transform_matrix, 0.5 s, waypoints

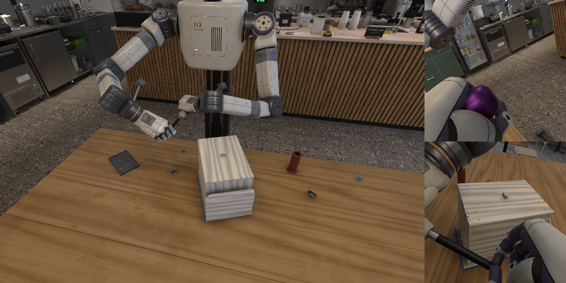R 508 -75 235, -42 12 -90, 27 96 0, 0, tips 18 41 106, 20 53 108, 7 45 63, -10 43 56, -22 42 51. L 324 -44 234, -44 -23 -87, 25 90 -36, 0, tips 36 -63 103, 20 -34 73, 5 -34 72, -9 -31 65, -22 -30 62. Base. Camera 1101 232 712, -77 -17 -62, -22 98 0
right matrix: -0.866 0.271 -0.421 0.508 0.242 0.963 0.121 -0.075 0.438 0.003 -0.899 0.235; gripper: 0.000; thumb: 0.018 0.041 0.106; index: 0.020 0.053 0.108; middle: 0.007 0.045 0.063; ring: -0.010 0.043 0.056; little: -0.022 0.042 0.051
left matrix: -0.864 0.247 -0.439 0.324 0.373 0.899 -0.228 -0.044 0.338 -0.361 -0.869 0.234; gripper: 0.000; thumb: 0.036 -0.063 0.103; index: 0.020 -0.034 0.073; middle: 0.005 -0.034 0.072; ring: -0.009 -0.031 0.065; little: -0.022 -0.030 0.062
base: 0.000 0.000 0.000

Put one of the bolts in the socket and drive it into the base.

right matrix: -0.866 0.268 -0.423 0.514 0.240 0.964 0.119 -0.077 0.440 0.002 -0.898 0.232; thumb: 0.021 0.052 0.098; index: 0.021 0.042 0.100; ring: -0.010 0.043 0.057
left matrix: -0.863 0.250 -0.439 0.326 0.375 0.899 -0.225 -0.044 0.339 -0.359 -0.870 0.235; thumb: 0.033 -0.074 0.096; index: 0.021 -0.044 0.054; middle: 0.007 -0.042 0.054; ring: -0.010 -0.041 0.054; little: -0.021 -0.039 0.050
